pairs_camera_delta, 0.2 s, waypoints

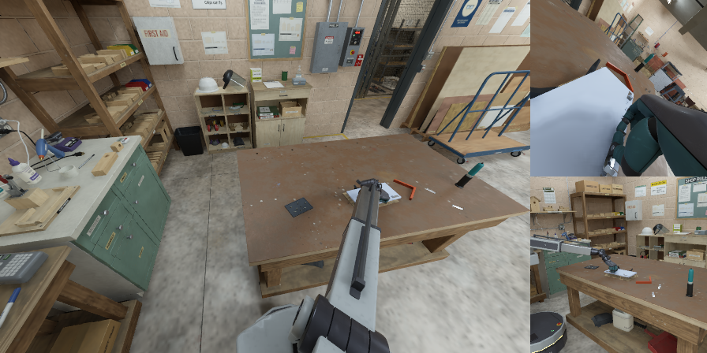R 669 155 1070, 14 74 65, 95 -30 14, 0, tips 18 40 103, 20 52 102, 7 33 73, -8 29 66, -17 31 59. Base. Camera 872, 0 -74 -67

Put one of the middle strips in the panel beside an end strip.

position x=+1 y=+2 z=+1 rotation rx=+0.3 ry=+0.1 rz=+0.1 grip=+1 thumb thumb_x=+1 thumb_y=+3 thumb_z=-1 index index_x=+0 index_y=-4 index_z=-3 middle middle_x=+0 middle_y=+0 middle_z=+0 ring ring_x=-1 ring_y=+0 ring_z=-1 little little_x=+1 little_y=+0 little_z=+2 | base forward=+0 left=+0 turn_left=+0.0
